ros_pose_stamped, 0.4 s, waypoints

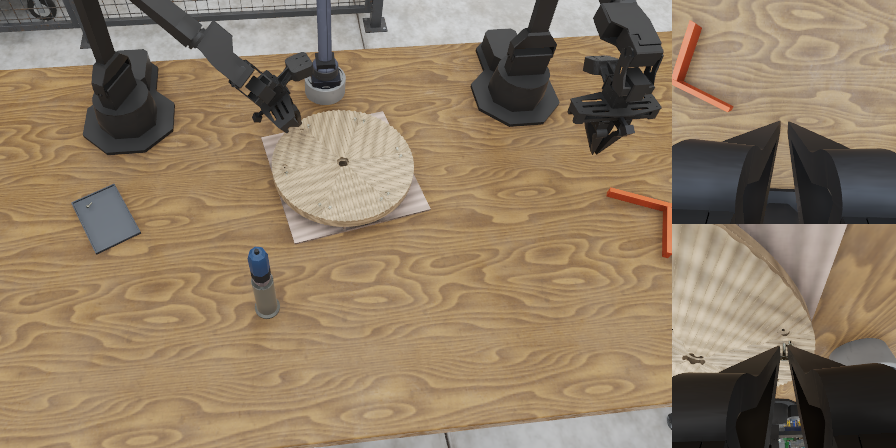R 169 -78 838, -17 51 -84, -94 -33 -1, 6. L 400 469 957, 10 0 -100, -1 -100 -1, 6. Camera 1031 -111 1744, -54 8 -84, 11 99 2
right_pose: {position: {x: 0.1691, y: -0.0779, z: 0.8380}, orientation: {x: -0.783, y: 0.556, z: 0.225, w: 0.165}}
right_gripper: {position: 0.0061}
left_pose: {position: {x: 0.4002, y: 0.4688, z: 0.9567}, orientation: {x: -0.999, y: 0.005, z: -0.048, w: 0.003}}
left_gripper: {position: 0.0061}

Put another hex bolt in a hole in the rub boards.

right_pose: {position: {x: 0.1688, y: -0.0781, z: 0.8280}, orientation: {x: -0.786, y: 0.553, z: 0.222, w: 0.162}}
right_gripper: {position: 0.0000}
left_pose: {position: {x: 0.4002, y: 0.4686, z: 0.9561}, orientation: {x: -0.999, y: 0.004, z: -0.044, w: -0.002}}
left_gripper: {position: 0.0063}
